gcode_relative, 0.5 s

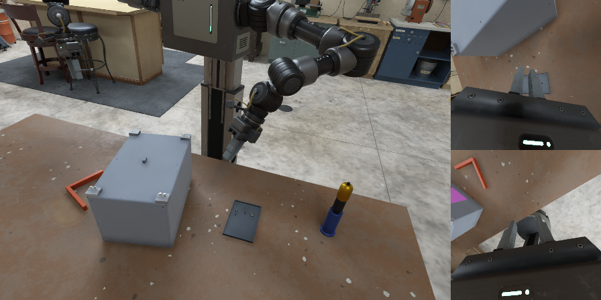R 469 -333 284, 11 21 -97, -19 -96 -23, 39. L 480 371 192, 42 -29 -86, -85 21 -49, 12. Base. Camera 1058 660 678, -72 -38 -58, -50 87 5

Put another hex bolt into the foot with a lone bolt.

T2 G91 G1 X4.4 Y30.1 Z-53.5 A-6.7 B11.3 C44.4 S12.1
